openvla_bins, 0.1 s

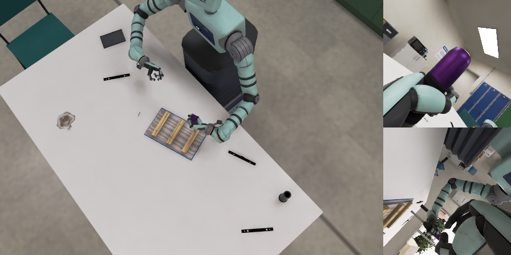R -197 -261 1967, 13 97 -22, 99 -14 0, 2, tips 15 29 90, 15 51 91, 5 36 62. L -10 -72 1840, -49 -85 18, 86 -44 25, 0, tips 31 -53 87, 16 -28 62, 5 -27 61. Base. Camera 1909, -5 -34 -94

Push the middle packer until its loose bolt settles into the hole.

128 128 128 128 128 128 6 128 128 128 128 128 128 128 128 128 128 126 124 128 128 128 0 128 128 128 128 128 128 128 128 128 128 128 128
